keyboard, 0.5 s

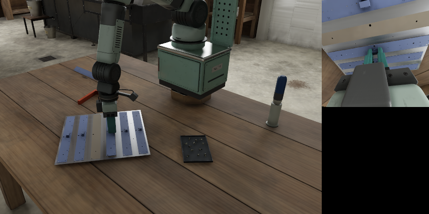R -182 580 890, 0 100 0, -17 0 99, 17. Camera 609, 0 48 88, 100 0 0

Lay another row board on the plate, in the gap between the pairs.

> f5 s1 x17
